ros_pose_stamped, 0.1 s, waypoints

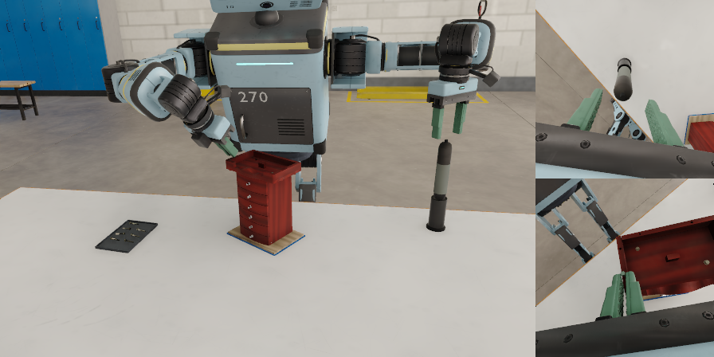R 465 -30 226, -55 33 -77, 51 86 1, 6. L 380 487 263, 0 0 -100, 64 -77 0, 62. Base. Camera 1449 275 575, -90 -20 -38, -20 98 -4
right_pose: {position: {x: 0.4649, y: -0.0301, z: 0.2259}, orientation: {x: -0.246, y: -0.908, z: -0.093, w: 0.327}}
right_gripper: {position: 0.0059}
left_pose: {position: {x: 0.3803, y: 0.4869, z: 0.2627}, orientation: {x: 0.940, y: 0.342, z: 0.001, w: 0.001}}
left_gripper: {position: 0.0616}
base: {forward: 0.0000, left: 0.0000, turn_left: 0.000}

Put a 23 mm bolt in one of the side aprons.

right_pose: {position: {x: 0.4637, y: -0.0284, z: 0.2238}, orientation: {x: -0.240, y: -0.909, z: -0.097, w: 0.327}}
right_gripper: {position: 0.0000}
left_pose: {position: {x: 0.3797, y: 0.4873, z: 0.2627}, orientation: {x: 0.940, y: 0.342, z: 0.001, w: 0.001}}
base: {forward: -0.0003, left: 0.0000, turn_left: 0.000}
